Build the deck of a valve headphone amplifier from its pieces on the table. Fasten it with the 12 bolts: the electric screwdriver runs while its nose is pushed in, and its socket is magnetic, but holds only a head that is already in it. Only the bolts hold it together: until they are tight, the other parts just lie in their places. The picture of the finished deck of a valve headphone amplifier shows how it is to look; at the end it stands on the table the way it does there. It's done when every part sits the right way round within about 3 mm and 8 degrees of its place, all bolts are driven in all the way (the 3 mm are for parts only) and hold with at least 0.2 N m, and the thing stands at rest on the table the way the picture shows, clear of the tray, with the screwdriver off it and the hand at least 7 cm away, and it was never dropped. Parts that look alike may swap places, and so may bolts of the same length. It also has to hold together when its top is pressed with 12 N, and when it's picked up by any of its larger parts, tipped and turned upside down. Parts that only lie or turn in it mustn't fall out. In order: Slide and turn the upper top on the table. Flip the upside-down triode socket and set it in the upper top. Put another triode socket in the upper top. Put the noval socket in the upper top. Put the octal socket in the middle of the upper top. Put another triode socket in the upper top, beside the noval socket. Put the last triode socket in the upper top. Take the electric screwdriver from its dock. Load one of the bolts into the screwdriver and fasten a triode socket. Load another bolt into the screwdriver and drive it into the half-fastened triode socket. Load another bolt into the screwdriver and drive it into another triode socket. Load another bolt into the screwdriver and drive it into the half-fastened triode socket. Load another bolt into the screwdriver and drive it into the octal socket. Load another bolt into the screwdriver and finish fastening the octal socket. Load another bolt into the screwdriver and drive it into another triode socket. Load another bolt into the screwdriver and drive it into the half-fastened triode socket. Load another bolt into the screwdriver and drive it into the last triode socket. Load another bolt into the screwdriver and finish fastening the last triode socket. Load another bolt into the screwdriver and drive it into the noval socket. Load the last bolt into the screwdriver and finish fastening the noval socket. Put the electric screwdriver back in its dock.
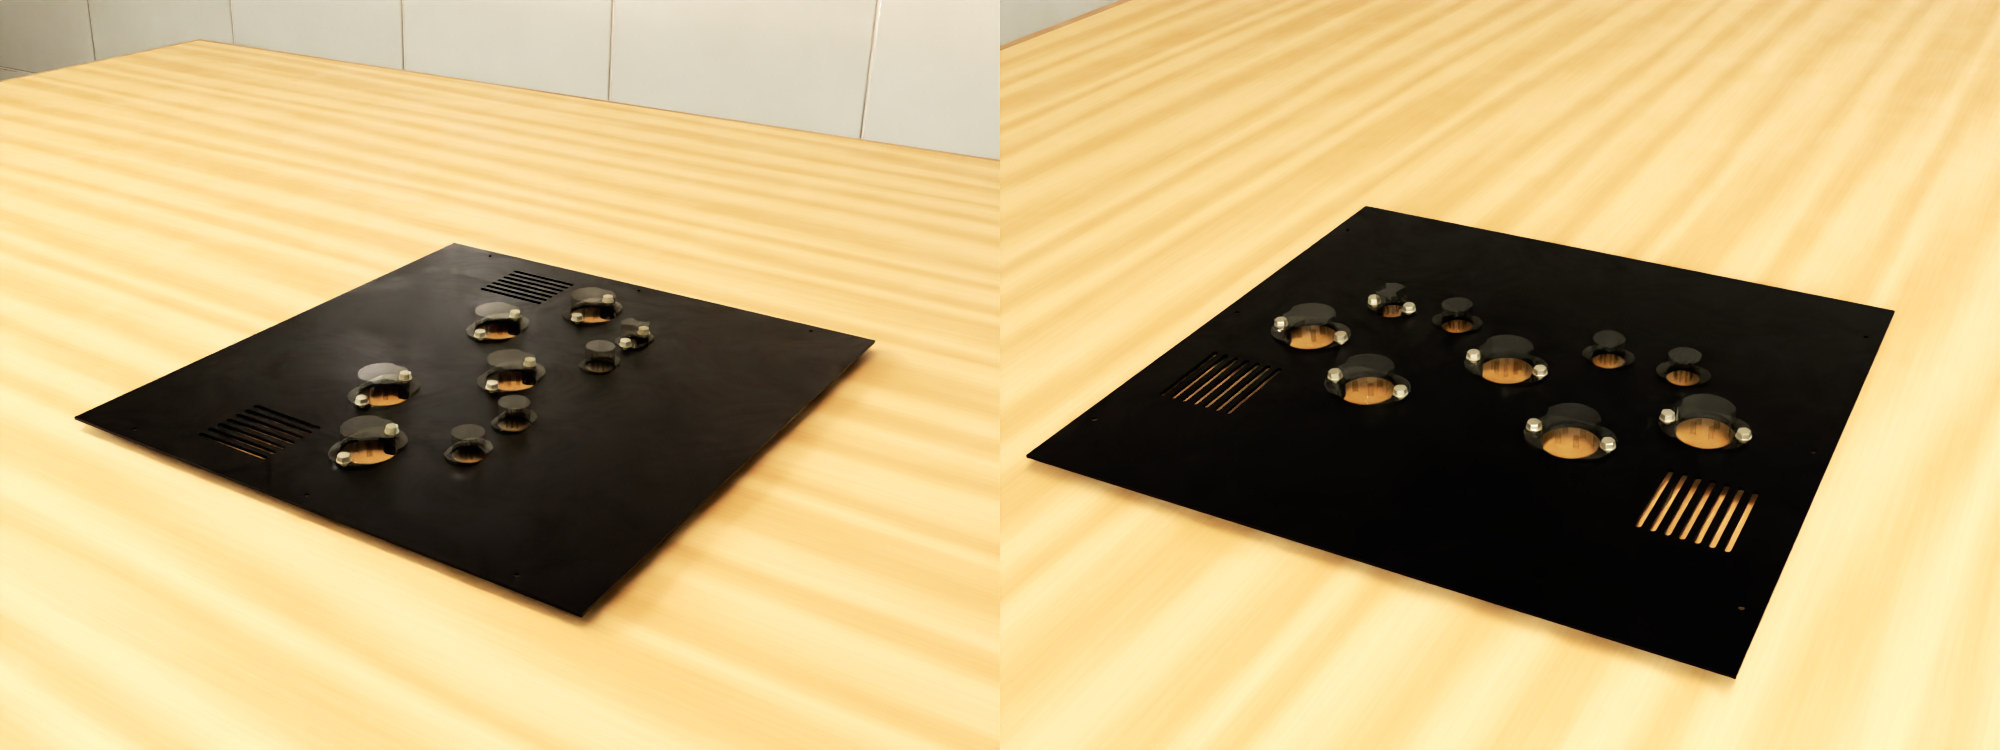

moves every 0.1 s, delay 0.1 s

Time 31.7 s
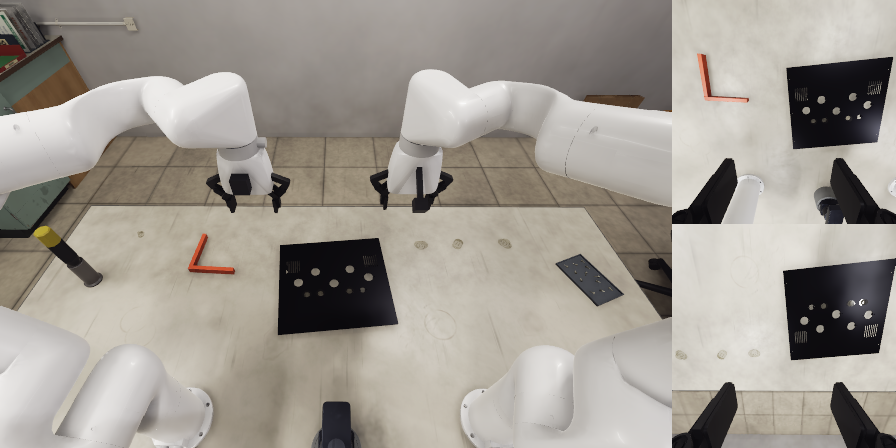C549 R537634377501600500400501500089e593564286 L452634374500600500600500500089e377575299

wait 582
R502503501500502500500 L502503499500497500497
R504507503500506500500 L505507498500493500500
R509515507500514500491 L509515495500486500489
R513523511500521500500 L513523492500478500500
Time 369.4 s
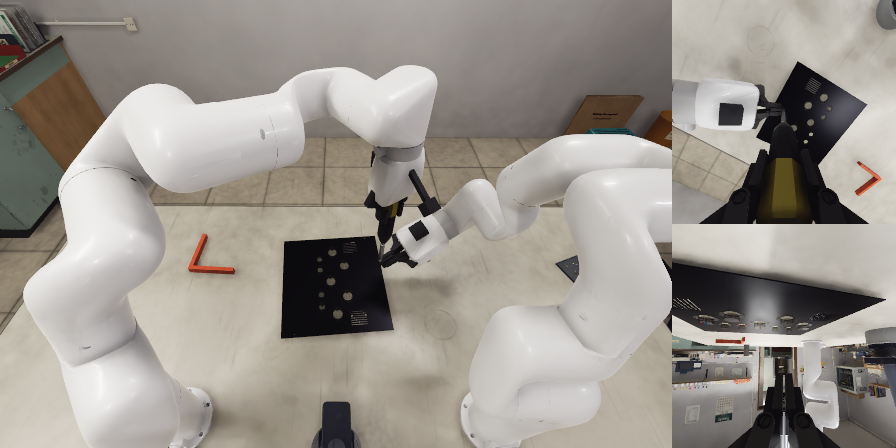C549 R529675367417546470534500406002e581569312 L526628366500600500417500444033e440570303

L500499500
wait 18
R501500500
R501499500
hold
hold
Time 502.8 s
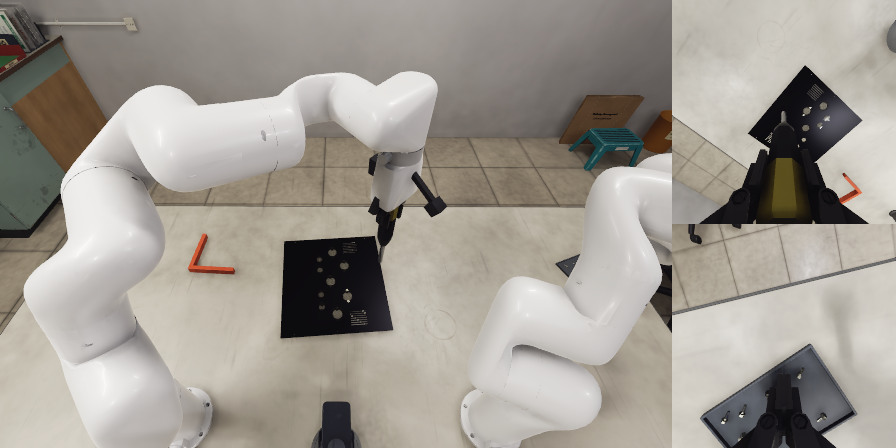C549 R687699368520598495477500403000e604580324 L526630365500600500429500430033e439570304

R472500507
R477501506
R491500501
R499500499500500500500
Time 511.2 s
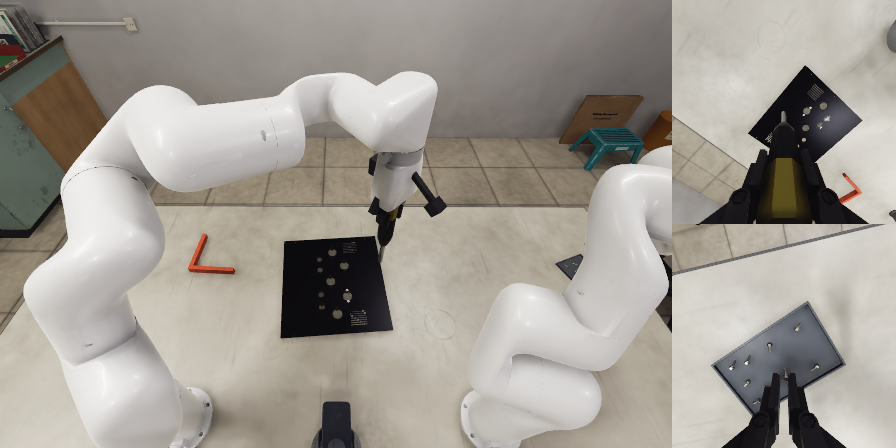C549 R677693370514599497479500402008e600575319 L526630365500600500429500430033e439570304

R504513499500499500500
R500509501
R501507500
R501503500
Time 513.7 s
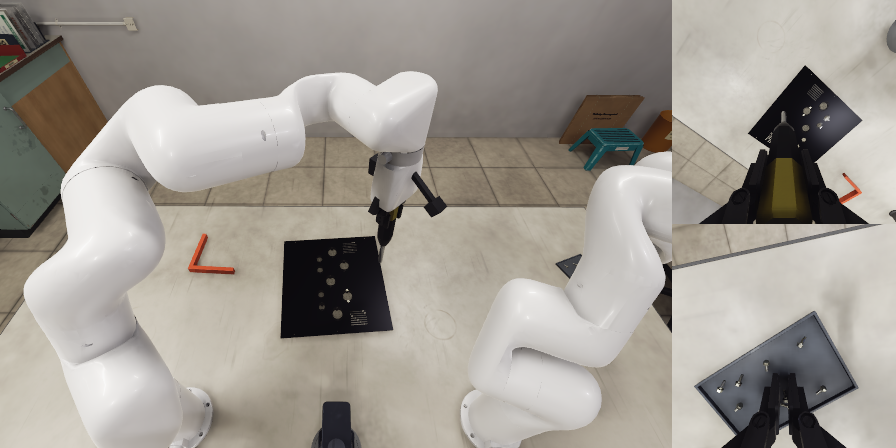C549 R679699370514599497480500402008e602578322 L526630365500600500429500430033e439570304

hold
R499501500
hold
hold
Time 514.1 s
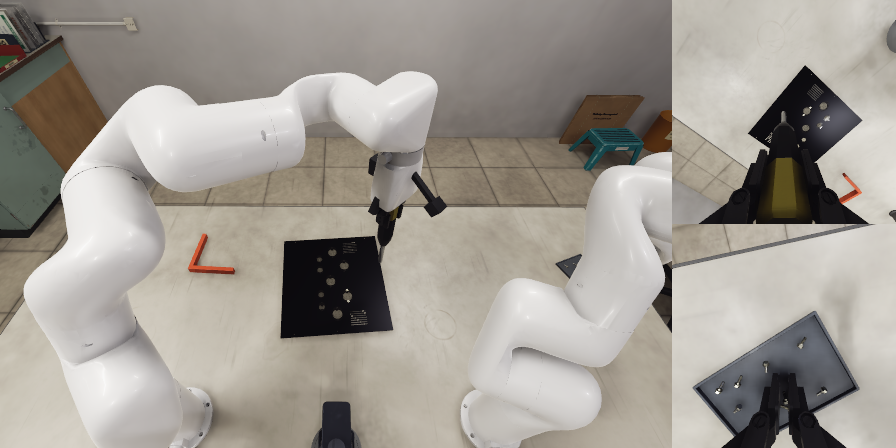C549 R679700369514599497480500402008e603578322 L526630365500600500429500430033e439570304

hold
hold
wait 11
R500500500500500500492
hold
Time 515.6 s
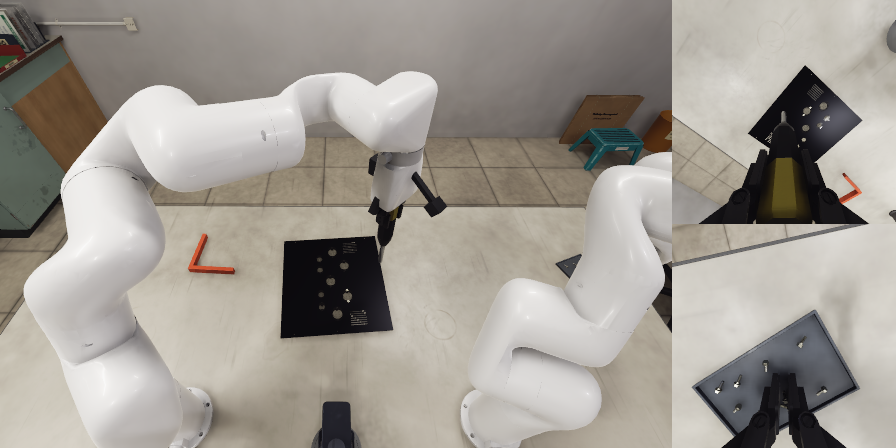C549 R679700369514599497480500402008e603578322 L526630365500600500429500430033e439570304

hold
hold
hold
hold
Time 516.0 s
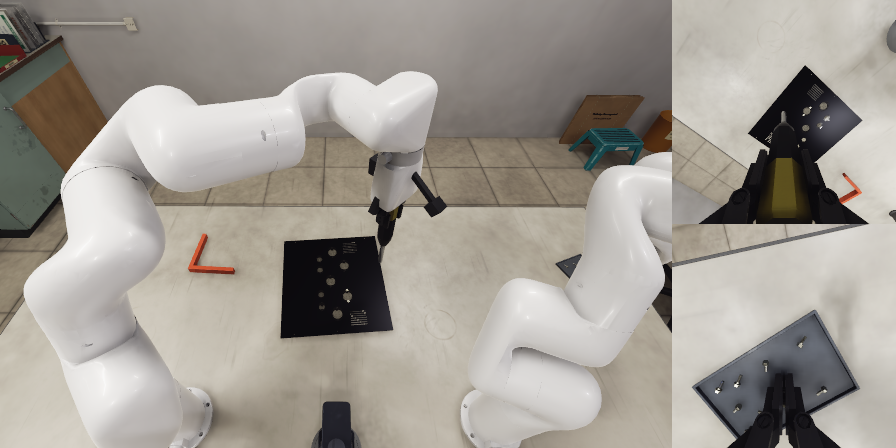C549 R679700369514599497480500402002e603578322 L526630365500600500429500430033e439570304

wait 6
R500499500
R500492499 L500496500
R501483499 L499492500
R501470500499499503500 L500492500
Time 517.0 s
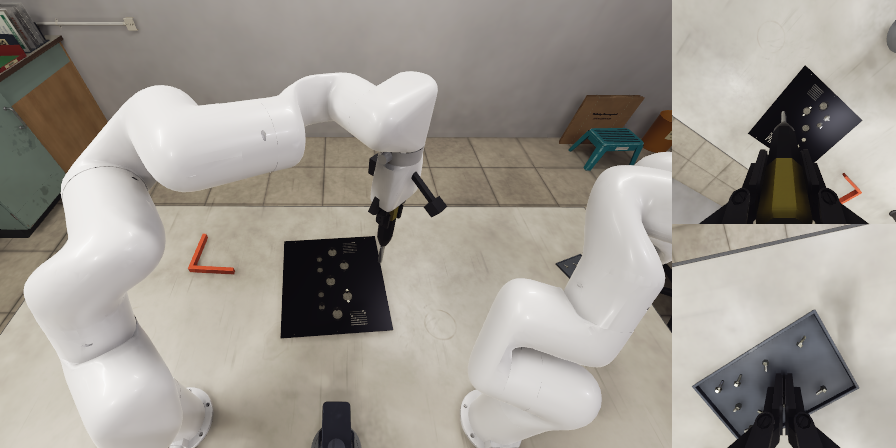C549 R679699369514599497480500402002e602578322 L526630365500600500429499430033e439570304

R499462500498498506500 L500495500
R486461503497496509500
R468468504496495512500
R452481505495494514500
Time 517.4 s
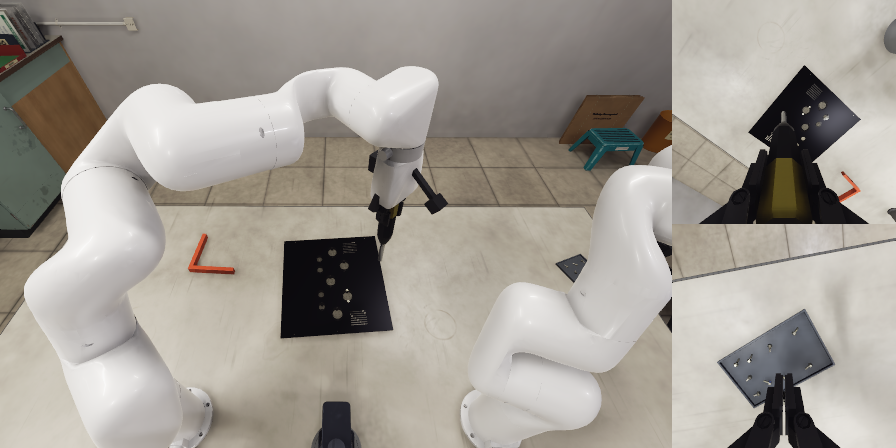C549 R677685369507600496483497401002e600573315 L526628365500600500429499430033e439570304

R445487504495495514500
R441493504495495515500
R439494506496495515500
R440492506496495515500
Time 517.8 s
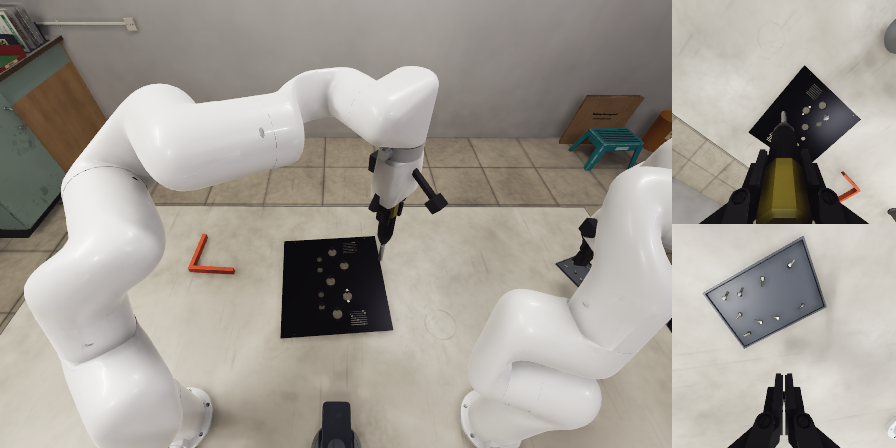C549 R657679371490599489492488401002e596570311 L526628365500600500429499430033e439570304

R439492504496495515500
R442493503497495515500
R443496503498495515500
R441496503498495516500
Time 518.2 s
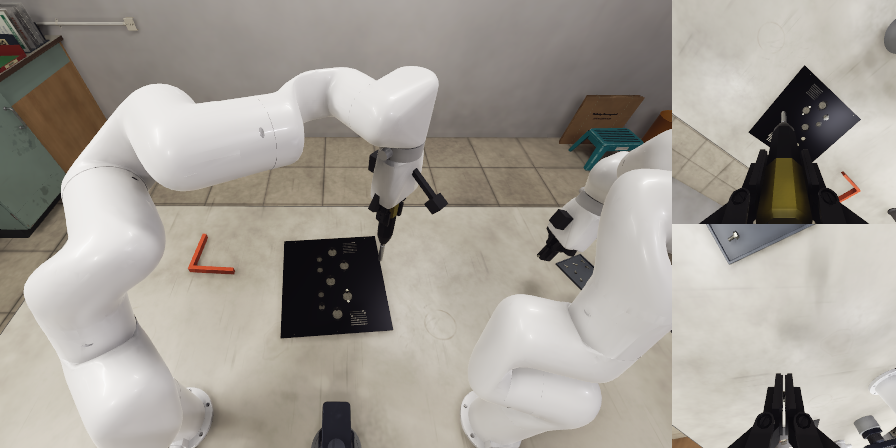C549 R633676373472594484501483401002e592568308 L526628365500600500429500430033e439570304

R442496503498495515500
R443496503498495515500
R442497504498495516500
R442498504499496516500
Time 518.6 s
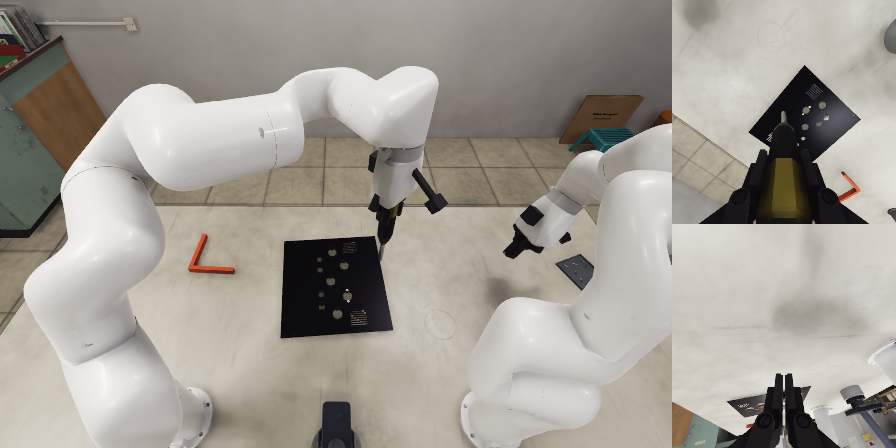C549 R610674374455586478512482402002e590568308 L526628365500600500429500430033e439570304

R444500502499496515500
R444501502500497515500
R442502504499496515500
R443504505500497515500
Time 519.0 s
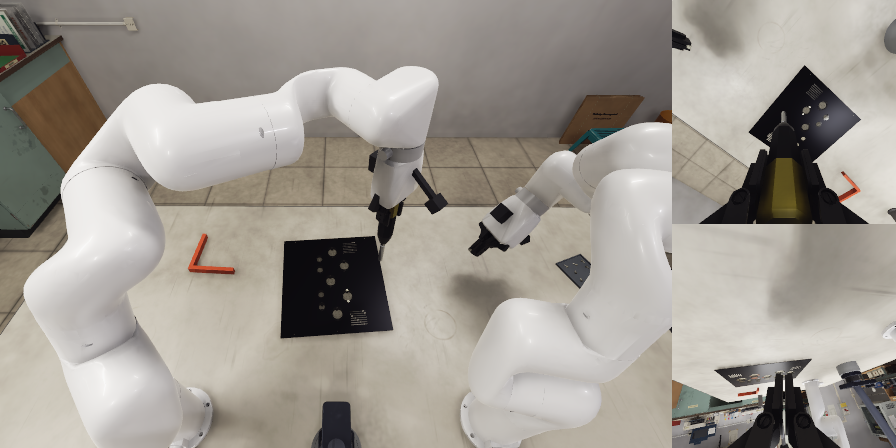C549 R587674375439575474521484404002e589568310 L526628365500600500429500430033e439570304

R443504505500497515500
R443505504500498516500
R442504504501498516500
R445504503501498515500
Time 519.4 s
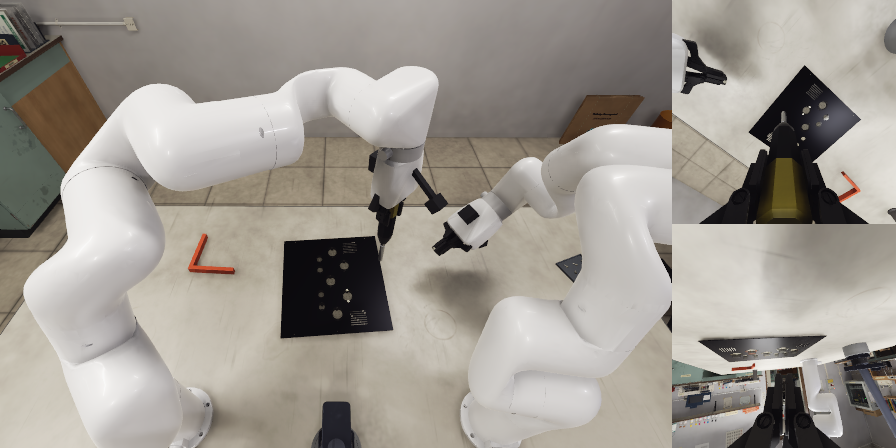C549 R563675377426560470529489405002e587571316 L526628365500600500429500430033e439570304

R446503502501498515500
R447503499501498515500
R453502496501500513500
R462501493501500509500
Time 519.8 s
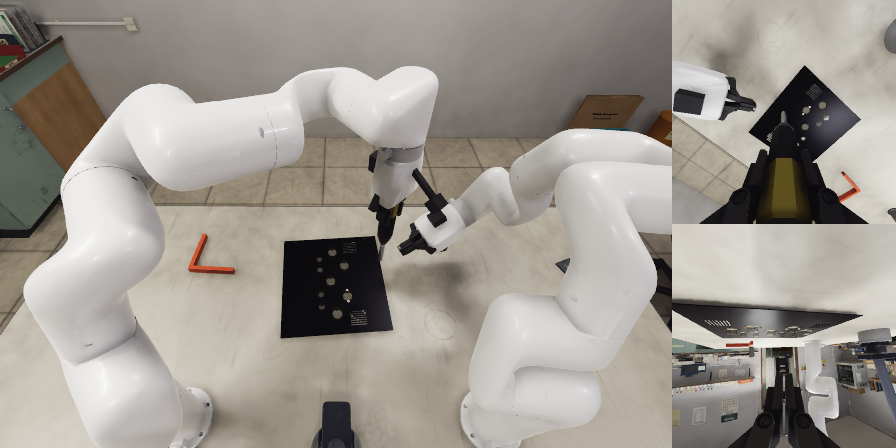C549 R541677377416544468534496406002e585574322 L526628365500600500429500430033e439570304

R470500491
R484499495
R494499498
hold
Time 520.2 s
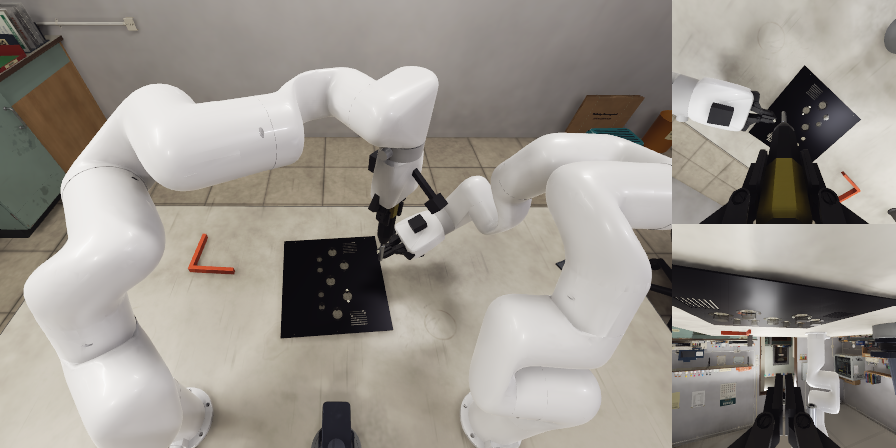C549 R528677375413537468534500406002e583575323 L526628365500600500429500430033e439570304

hold
hold
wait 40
R500500499
R500499494 L500499501500503500500
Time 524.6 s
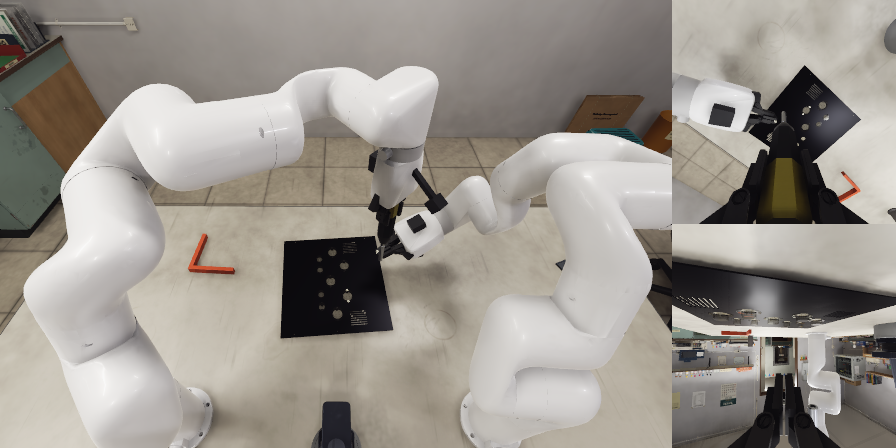C549 R528677375413537468534500406002e583574323 L526628365500600500429500430033e439570304

R501499488 L500499501500507500500
R501499483 L500499500500510500500
R502499482 L500499500500510500500
R501498486 L500499500500507500500
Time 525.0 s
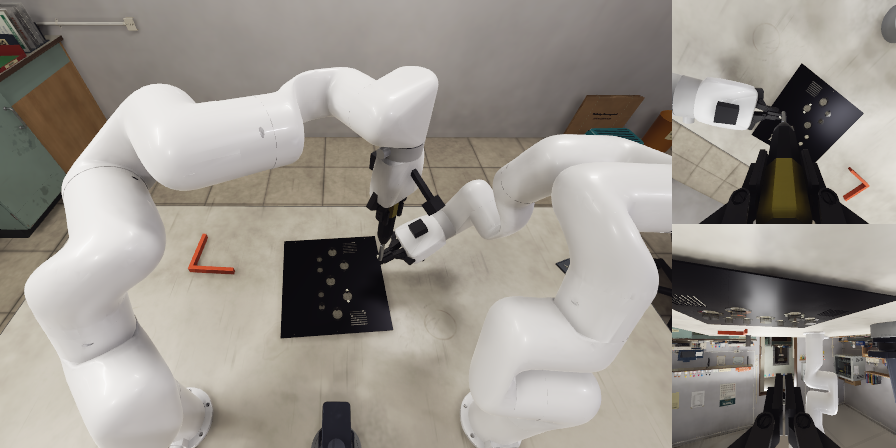C549 R528676369413537468534500406002e583573320 L526628365500600500422500437033e439570304

R501498493
R500498497
hold
R500499500
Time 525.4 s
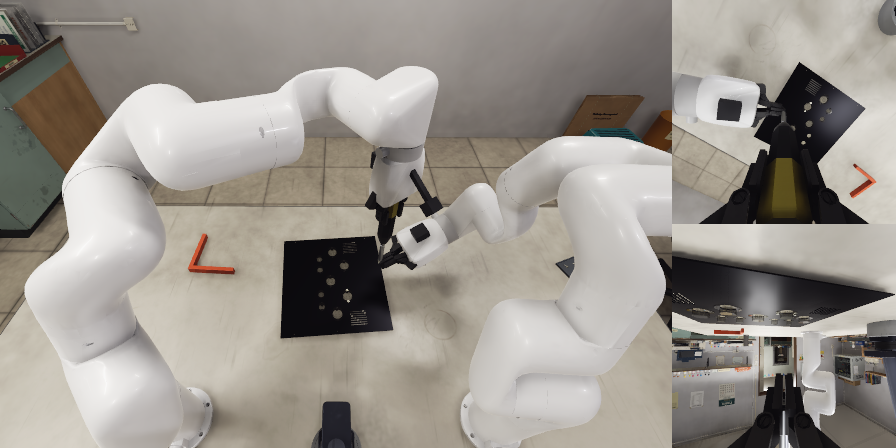C549 R529675366413537468534500406002e583571317 L526628365500600500419499441033e439570304

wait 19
R501500500
hold
hold
hold
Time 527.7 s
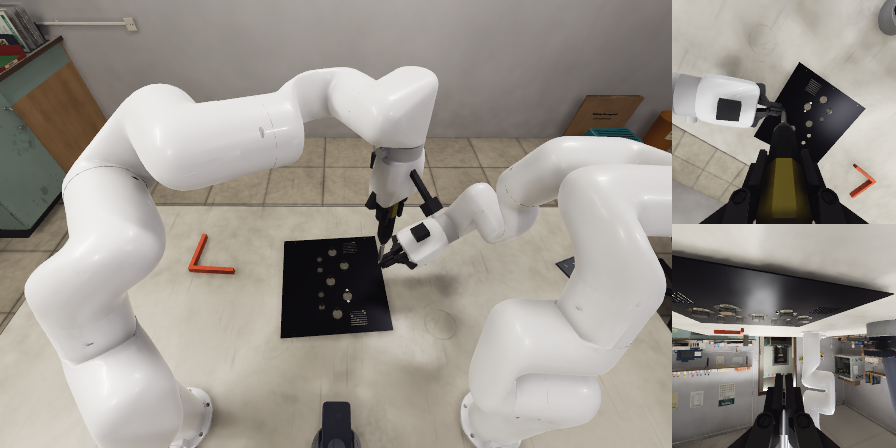C549 R529675366413537468534500406002e583571317 L526628365500600500420499441033e439570304

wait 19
R500499500
R500497500
R500496500
R500497500
hold
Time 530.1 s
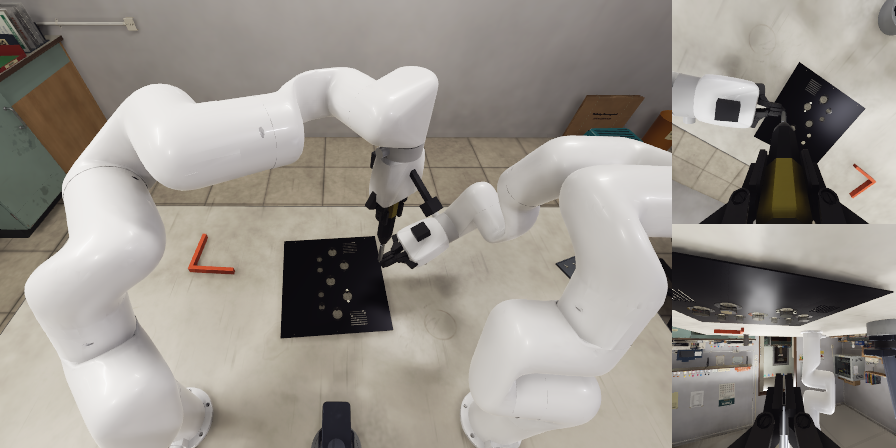C549 R529674367413537468534500406002e583571316 L526628365500600500420499441033e439570304

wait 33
R500500500500500500514
hold
hold
R503502501
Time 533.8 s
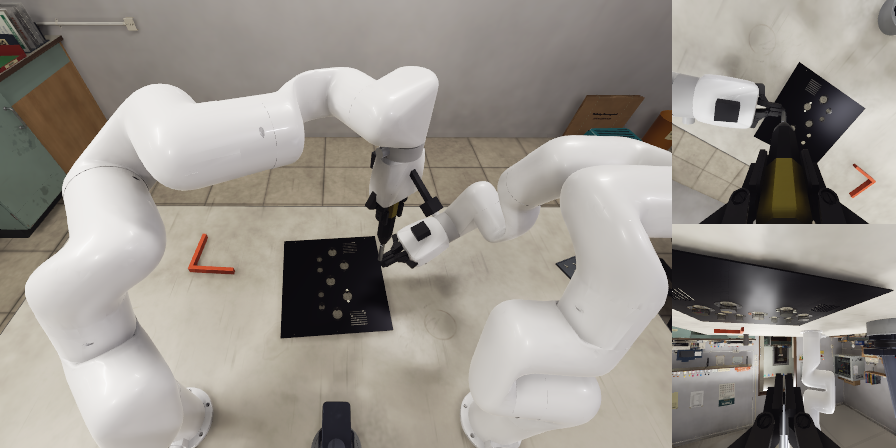C549 R529674366413537468534500406002e583571316 L526628365500600500420499441033e439570304

R507504502500500500496
R511505503502499500500 L498500501
R510503503506498500500 L495503503
R503504499514494501500 L488508506
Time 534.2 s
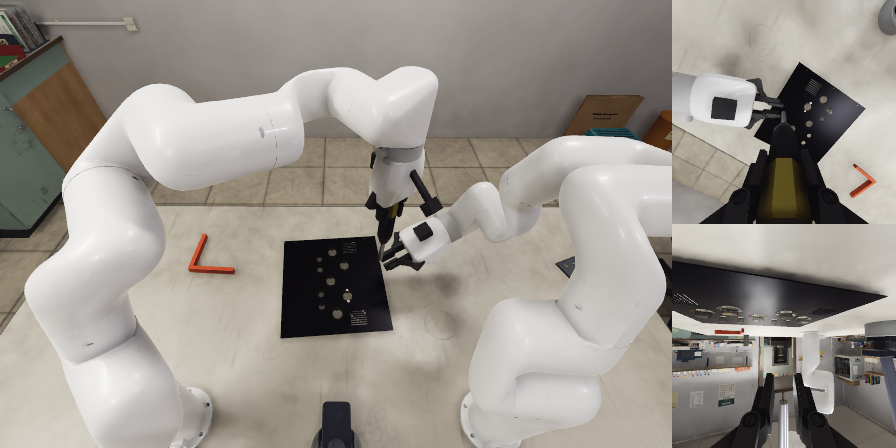C549 R531675367413538468535501406020e583571317 L526628365500600500419499441033e439570304

R492505492521491501500 L482511509
R483508486526488501500 L477514513
R481509484529487501500 L474516515
R479511482530485502500 L473516517
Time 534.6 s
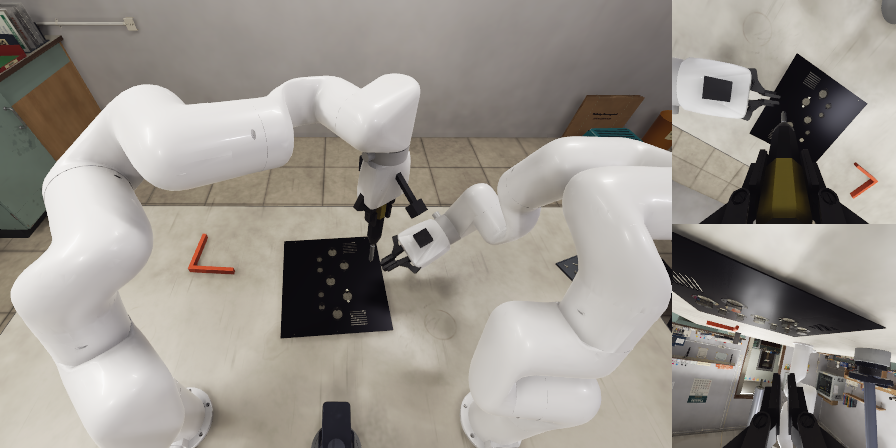C549 R529677365416544469545525414007e582570314 L519633369500600500420499441033e436568303

R477512482529485501500 L473516517
R473513484528484500500 L475516516
R472513487528483500500 L479517513
R469514491526482499500 L485518509
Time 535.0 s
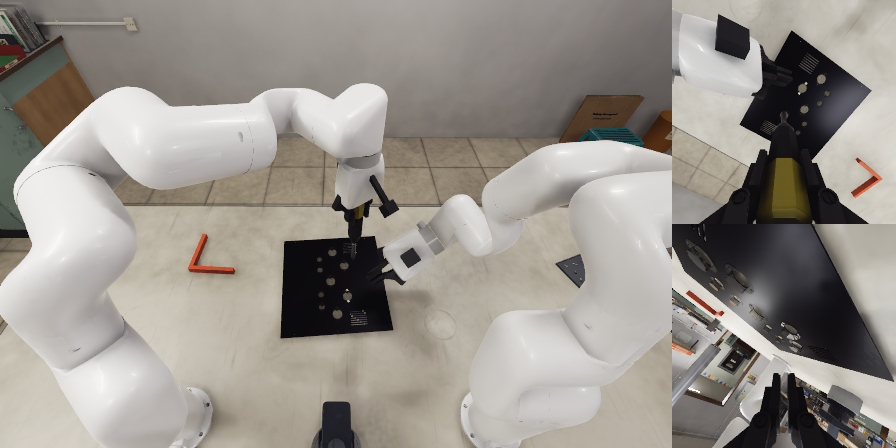C549 R520683358421555472560556443007e578567308 L509640376500600499420500441033e433567302

R468516494524483498500 L489519506
R471516497518487498500 L495517502
R481516497511492498500 L498516501
R491514498506497499500 L499513500
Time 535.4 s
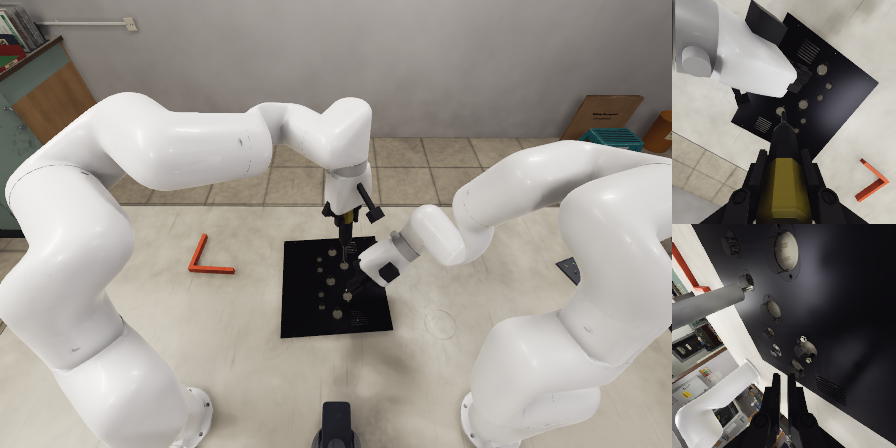C549 R508689355428565473570569479007e574568308 L504648378500600499420499441033e432567302

R496510499502499499500 L499511499
R499507500 L500508499
R499505501 L500506499
R500505500 L500505499
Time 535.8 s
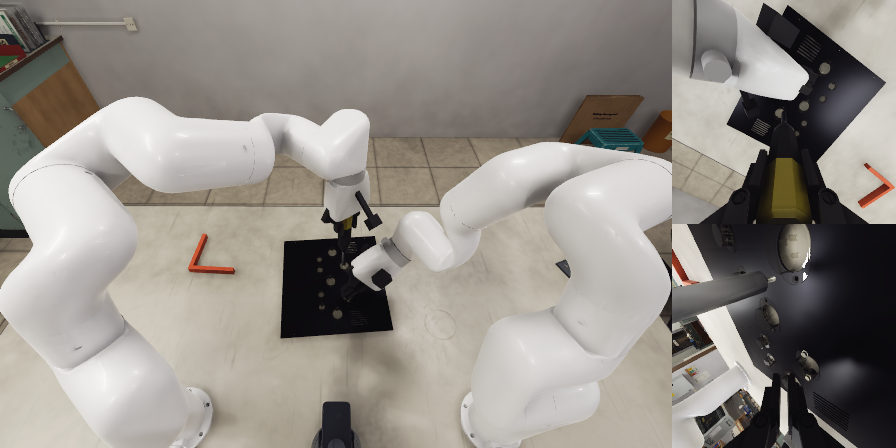C549 R505693355430567474571569485007e572569311 L504653378500600500420500441033e432567303

R500503501 L500503500
R500504501 L500502500
R500505500 L500500500
R500506500
